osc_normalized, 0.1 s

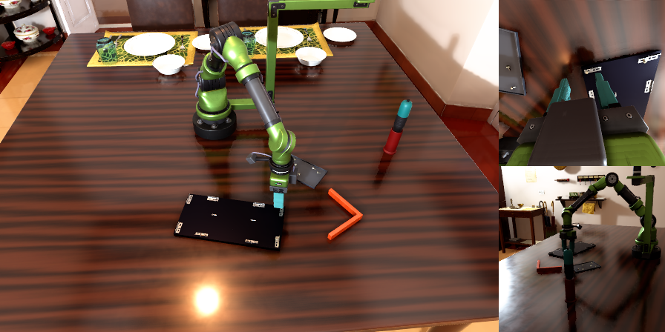R 427 192 51, 1 4 -100, 96 -29 0, 51. Camera 1111 41 865, -71 6 -70, 9 100 0

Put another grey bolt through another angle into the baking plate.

[-0.089, 0.065, 0.003, -0.129, 0.054, -0.067, 0.03]
